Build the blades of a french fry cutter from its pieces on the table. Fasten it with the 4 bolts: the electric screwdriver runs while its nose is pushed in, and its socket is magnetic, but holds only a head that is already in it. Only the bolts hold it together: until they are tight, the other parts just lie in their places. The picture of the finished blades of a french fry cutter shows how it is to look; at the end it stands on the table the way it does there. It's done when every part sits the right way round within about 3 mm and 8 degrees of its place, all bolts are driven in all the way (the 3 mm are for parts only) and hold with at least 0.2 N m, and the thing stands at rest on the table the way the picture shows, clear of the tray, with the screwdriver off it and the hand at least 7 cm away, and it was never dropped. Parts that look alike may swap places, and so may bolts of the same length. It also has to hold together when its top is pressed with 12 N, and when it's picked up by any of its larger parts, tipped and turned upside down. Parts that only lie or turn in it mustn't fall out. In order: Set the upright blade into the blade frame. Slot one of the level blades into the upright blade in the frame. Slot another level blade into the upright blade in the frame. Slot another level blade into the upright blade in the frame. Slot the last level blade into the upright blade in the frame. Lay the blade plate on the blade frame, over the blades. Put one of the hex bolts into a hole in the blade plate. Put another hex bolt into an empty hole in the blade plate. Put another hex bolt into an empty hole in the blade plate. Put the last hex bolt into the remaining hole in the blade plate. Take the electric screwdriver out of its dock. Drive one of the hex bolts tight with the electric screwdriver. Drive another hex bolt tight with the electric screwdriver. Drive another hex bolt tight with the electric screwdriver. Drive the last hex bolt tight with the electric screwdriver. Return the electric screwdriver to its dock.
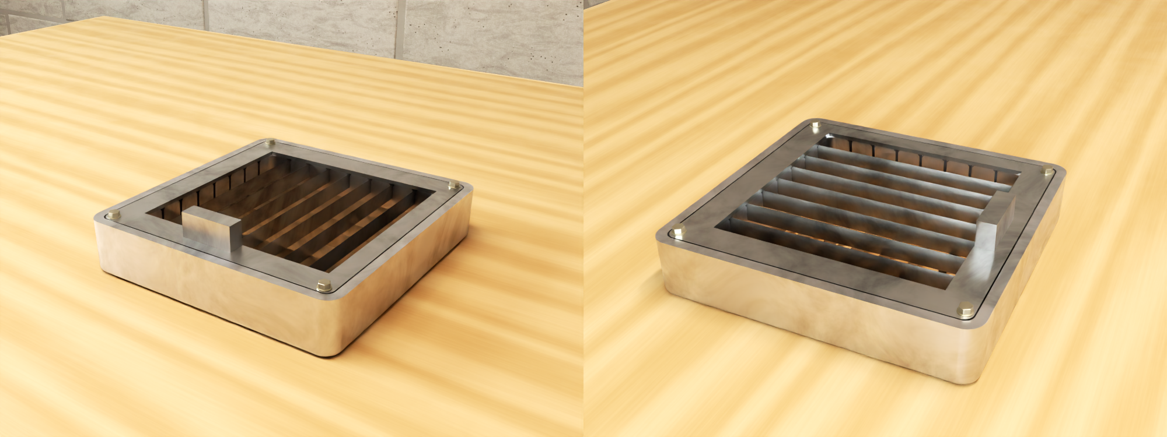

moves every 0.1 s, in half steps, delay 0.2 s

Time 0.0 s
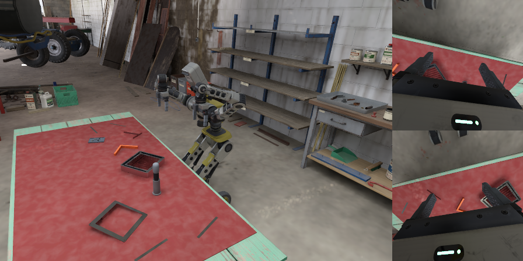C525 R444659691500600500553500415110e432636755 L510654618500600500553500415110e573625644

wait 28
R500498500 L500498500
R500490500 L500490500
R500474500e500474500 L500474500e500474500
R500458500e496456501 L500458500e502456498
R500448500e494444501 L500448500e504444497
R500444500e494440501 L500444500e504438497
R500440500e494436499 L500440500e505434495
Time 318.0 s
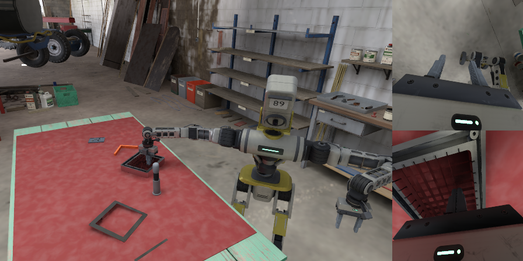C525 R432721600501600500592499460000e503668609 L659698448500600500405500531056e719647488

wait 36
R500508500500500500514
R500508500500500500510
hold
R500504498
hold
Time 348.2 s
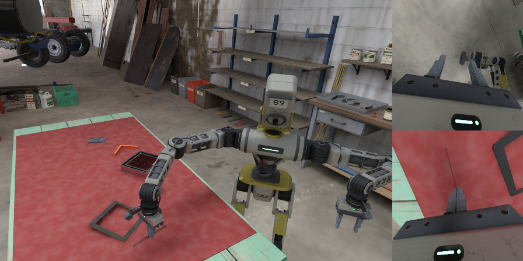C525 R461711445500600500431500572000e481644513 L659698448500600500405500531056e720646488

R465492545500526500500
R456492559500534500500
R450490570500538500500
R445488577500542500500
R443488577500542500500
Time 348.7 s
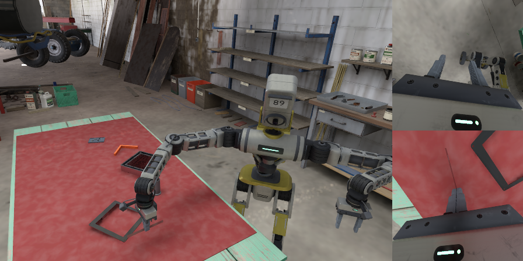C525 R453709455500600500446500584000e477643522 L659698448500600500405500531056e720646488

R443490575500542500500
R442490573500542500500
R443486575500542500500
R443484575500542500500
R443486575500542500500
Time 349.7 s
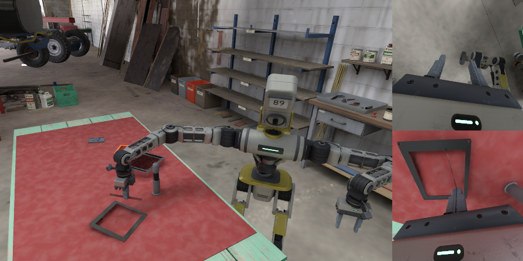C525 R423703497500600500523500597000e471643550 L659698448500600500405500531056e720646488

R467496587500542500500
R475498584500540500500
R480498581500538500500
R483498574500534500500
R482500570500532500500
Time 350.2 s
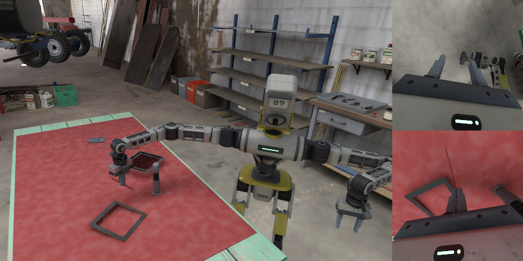C525 R413702520501600500559500580000e471645562 L659698448500600500405500531056e720646488

R484502570502532500500
R489502575502534500500
R497504586500540502500
R507508592498544502500e524526565
R517510592498546500500
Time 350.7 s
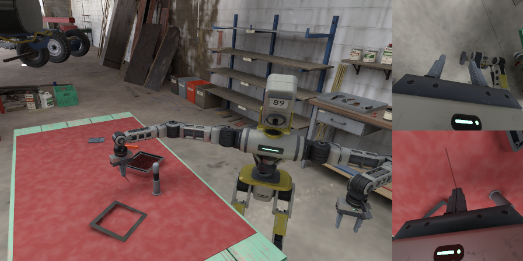C525 R409702540501600500582499557000e473647572 L659698448500600500405500531056e720646488

R528512588498546500500e537534571
R538512589498544500500
R546514583496542501500
R551512580496542499500
R552510576496542499500
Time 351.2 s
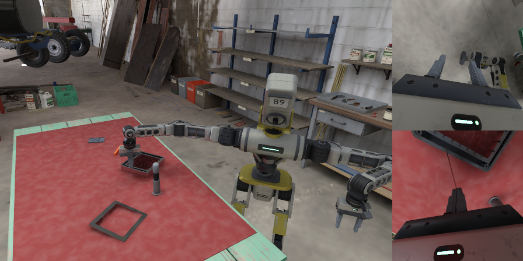C525 R415704565499600498598501518000e483654591 L659698448500600500405500531056e720645488

R552512576496542499500e561528558
R550512574496540499500
R549512568496538499500
R543514557496532499500
R530520543498522498500e536518518
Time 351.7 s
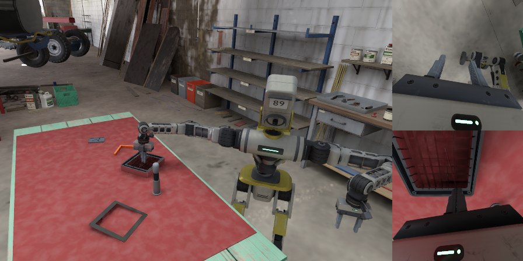C525 R429708587498600495598501478000e499662608 L659698448500600500405500531056e720647488

R517524525500512498500
R506528509500506498500
R501524504500502500500
R498512500
R500504500
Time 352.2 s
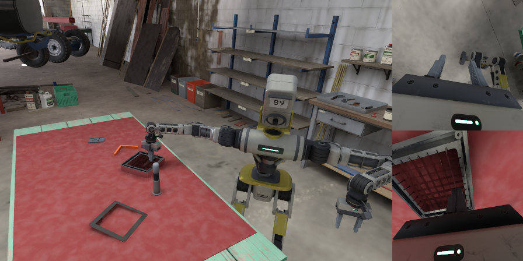C525 R436713597497600493592500460000e508665613 L659698448500600500405500531056e720646488

hold
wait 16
R500504500
R500506498
R500506498
R500504500
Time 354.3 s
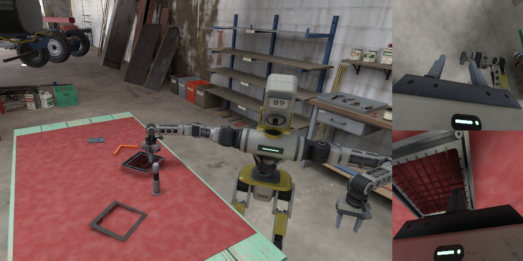C525 R436715597497600493592500460000e508666613 L659698448500600500405500531056e720646488

R500504500
R500506500
hold
R500504502
R500504500
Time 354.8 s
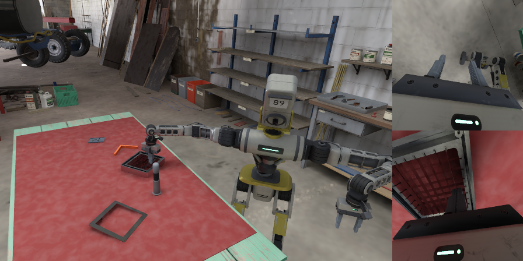C525 R436717597497600493592500460000e508666613 L659698448500600500405500531056e720646488

R500506500
R500506502
R503506504
R503504504
R500504502
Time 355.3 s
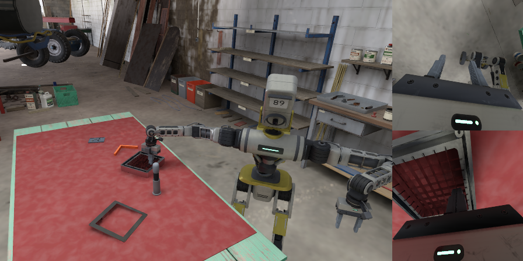C525 R436718597497600493592500460000e508667613 L659698448500600500405500531056e720646488

R500504502502500500500
R500504502504500499500
R500504500
R500504500502500498500
R498504500504500497500
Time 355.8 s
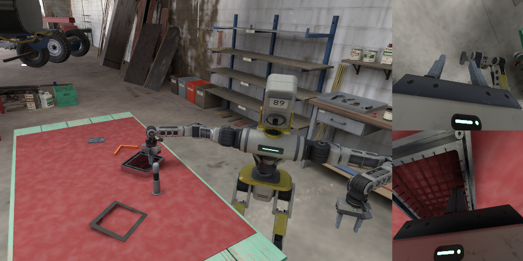C525 R436719597497600494592500460000e508667613 L659698448500600500405500531056e720646488

R498506500
R500506500504500499500
R500506500506500499500
R500506498506500497500
R500506498
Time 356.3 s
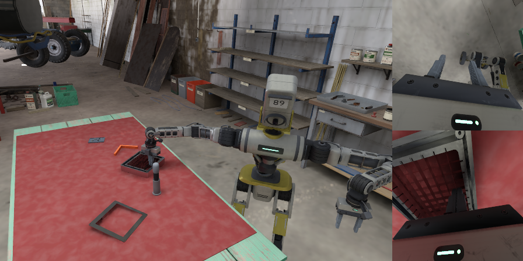C525 R436721597499600497592500460000e507666612 L659698448500600500405500531056e720646488

R500506500
R500506500
hold
R500508500
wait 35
R500508500500500500514
R500508500500500500510
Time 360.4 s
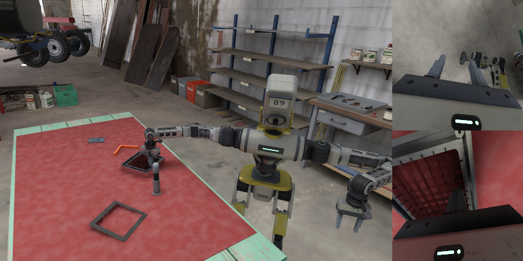C525 R436721597500600500592500460000e506666612 L659698448500600500405500531056e720646488

hold
hold
R500506500
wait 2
R500496500e502506498
R500482500
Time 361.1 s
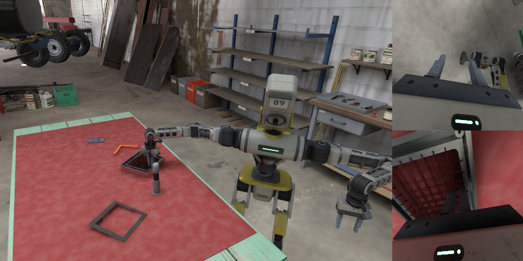C525 R436722597500600500592500460010e506666612 L659698448500600500405500531056e720646488

R500462498
R502448500500500500540
R502448500500500500540
R502460498500500500535
R500476498
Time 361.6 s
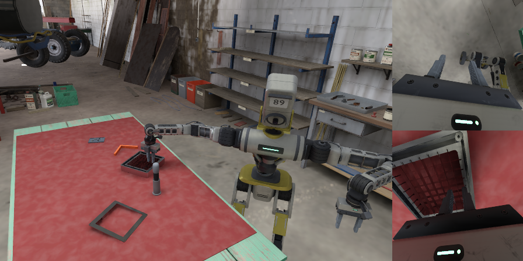C525 R436713597500600500592500460036e506664612 L659698448500600500405500531056e720646488

hold
hold
hold
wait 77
R500500500500500500504
R495498495500494500500
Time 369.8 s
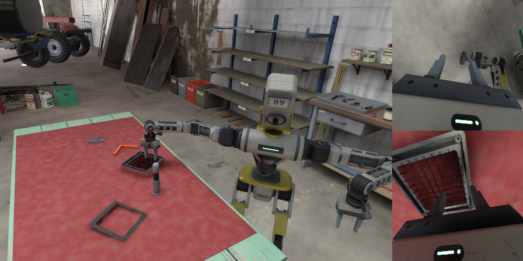C525 R436708597500600500592500460056e506662613 L659698448500600500405500531056e720646488

R489498484500486500500e484502491
R478496467500474500500
R467492453500462500500
R456488439500450500500
R448488428502442500500e440484452
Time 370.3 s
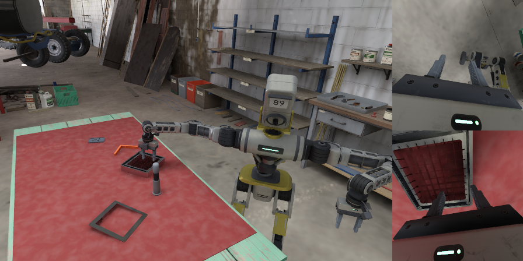C525 R432708592500600500596500474060e503661611 L659698448500600500405500531056e720646488

R445486421500438500500
R445484419500436500500
R449486418500436500500
R456490414500436502500
R462492413500436502500
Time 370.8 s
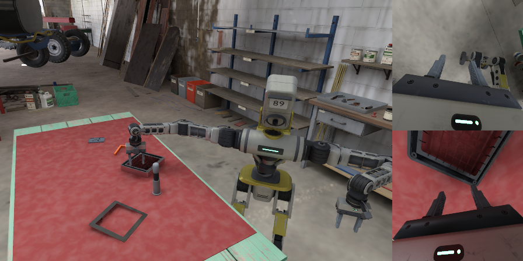C525 R418704571501600500596499530060e487656597 L659698448500600500405500531056e720647488

R468490412500436500500
R478492413500440500500
R487496415498444502500
R493498428498452500500
R496498442500462500500
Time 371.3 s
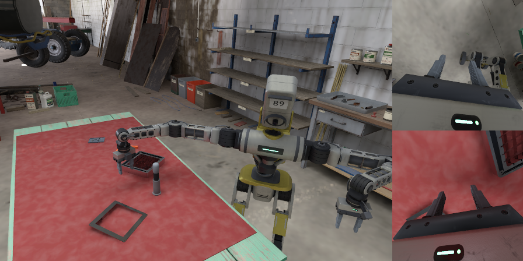C525 R410702547501600500563499578060e476649578 L659698448500600500405500531056e720647488

R499500447500464500500
R502500445500464500500
R508502431500456500500e493484463
R514504418500446500500
R520508411498440500500
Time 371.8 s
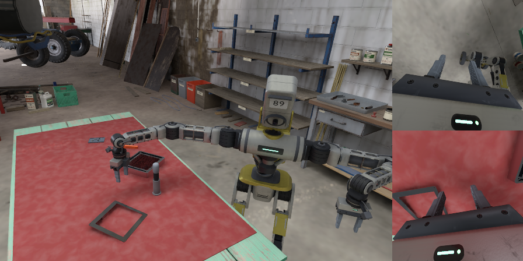C525 R409702531501600500529500596060e472646567 L659698448500600500405500531056e719647488

R527512414500438500500
R536514416500438500500
R544516417498436500500e499494472
R551520420498436500500 Le500506500
R555524423500438500500e501498471
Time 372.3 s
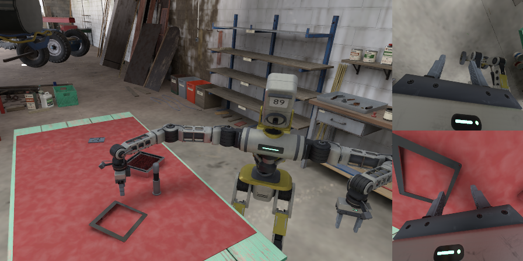C525 R417705507501600501472500596060e471644555 L659698448500600500405500531056e720645488

R556524425500438500500 Le500508500
R555522423498436500500e503494461
R550524430500442500500 Le500506500
R545516435500450500500e504494457
R534514451500460500500 Le500508500
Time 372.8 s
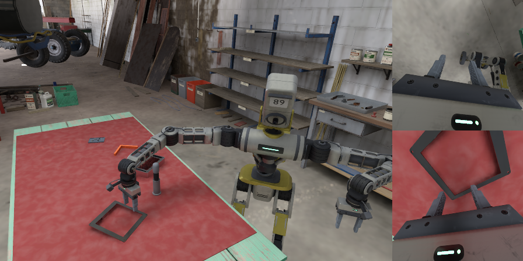C525 R430711488500600501426500567060e471645546 L659698448500600500405500531056e720645488

R522506465498472500500e504496477
R513504483500486500500 Le500506500
hold
R500502500
hold
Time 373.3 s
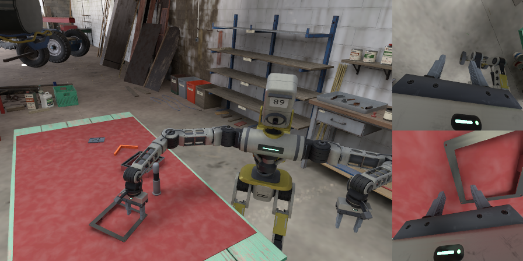C525 R439714476500600500408500539060e472644538 L659698448500600500405500531056e720645488

hold
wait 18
R500500500500498500475
R500510500
R498524498
R495540497
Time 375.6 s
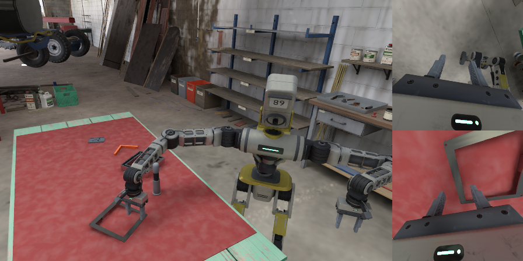C525 R438714476500600500408500539049e472645538 L659698448500600500405500531056e720646488

R497552494
R497548494500498500500
R497534496
R498524498
R498520498
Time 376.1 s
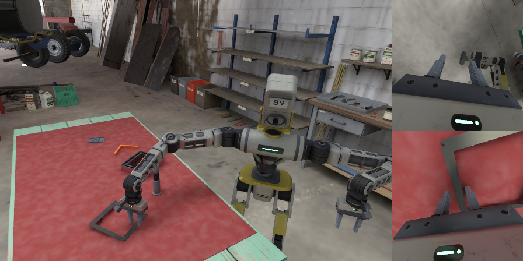C525 R438724475500600501407500538035e473649534 L659698448500600500405500531056e720646488

R500512500
R500504500
hold
R500504500500500500480
hold
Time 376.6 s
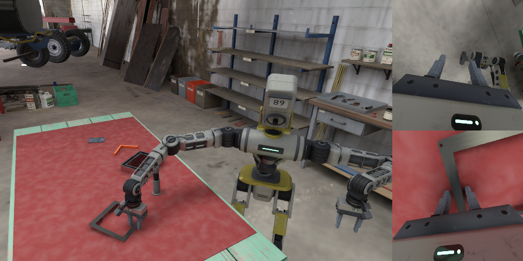C525 R437728475500600500407500538035e473651533 L659698448500600500405500531056e720646488

hold
hold
hold
R500504500500500500494
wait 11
R502504500
R515506495e500492500
R533506490 Le500500500
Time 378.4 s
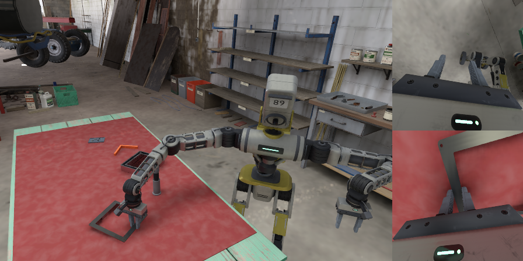C525 R437728475500600500407500538021e473651533 L659698448500600500405500531056e720646488

R556504486
R572502483
R576502482e497486507
R574504484
R572504483
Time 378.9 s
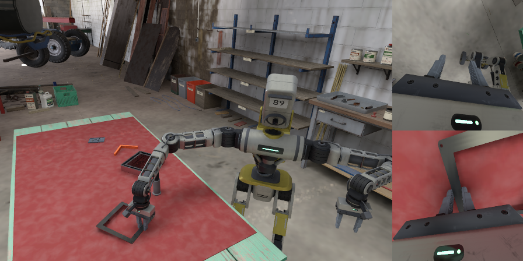C525 R448728472499600500407499538020e472649536 L659698448500600500405500531056e720646488

R572504481
R572504483
R572506485
R572506485
R572506485
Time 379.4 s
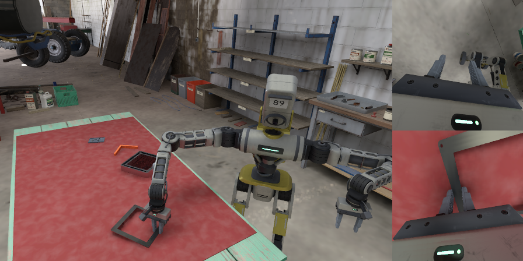C525 R466728468499600500407499538020e472647535 L659698448500600500405500531056e719646488

R570506483
R570506485
R572506485e507494472
R568504484
R561504487
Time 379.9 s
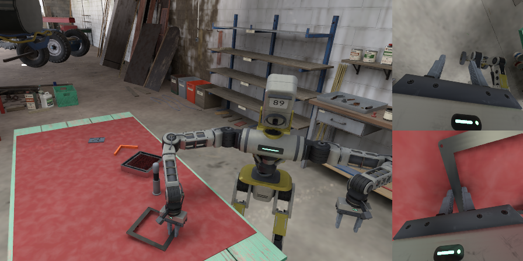C525 R483728464499600500407499538020e473647531 L659698448500600500405500531056e720646488

R545504492
R526504495
R512504498500500498515
hold
hold
